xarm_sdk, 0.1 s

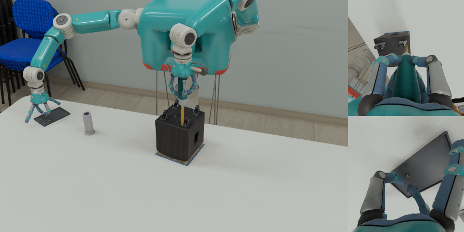R 333 -655 786, 0 0 -100, 38 92 0, 11, tips 0 -12 111, 96 0 108, 0 13 111, -95 0 110. L 513 70 1080, 0 0 -100, 93 38 0, 26, tips 0 20 122, 20 0 122, 0 -20 122, -21 0 122. Base. Camera 1589 264 1693, -82 -17 -55, -20 98 -1
right.set_servo_cartesian([333.3, -655.0, 786.0, -179.9, 0.1, 157.5])
right.set_gripper_position(77)
right.move_thumb(0.0, -12.2, 111.2)
right.move_index(96.0, 0.0, 108.3)
right.move_middle(0.0, 12.6, 111.2)
right.move_ring(-95.0, 0.0, 109.7)
left.set_servo_cartesian([512.9, 69.5, 1080.3, 179.9, 0.0, 112.2])
left.set_gripper_position(176)
left.move_thumb(0.0, 19.7, 121.8)
left.move_index(19.7, 0.0, 122.2)
left.move_middle(0.0, -19.8, 122.2)
left.move_ring(-20.9, 0.0, 121.7)
base.move(0.0, 0.0, 0.0)

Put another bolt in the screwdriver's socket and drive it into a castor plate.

right.set_servo_cartesian([333.2, -655.0, 786.1, -179.9, 0.1, 157.5])
right.set_gripper_position(78)
right.move_thumb(0.0, -12.4, 111.2)
right.move_index(95.8, 0.0, 108.5)
right.move_middle(0.0, 12.5, 111.3)
right.move_ring(-96.2, 0.0, 108.6)
left.set_servo_cartesian([513.1, 67.7, 1079.9, 179.9, 0.0, 112.2])
left.set_gripper_position(76)
left.move_thumb(1.0, -10.4, 100.7)
left.move_index(-22.3, 3.0, 85.1)
left.move_middle(3.0, 19.3, 91.2)
left.move_ring(19.2, 4.0, 88.7)
base.move(-0.2, 0.0, 0.0)
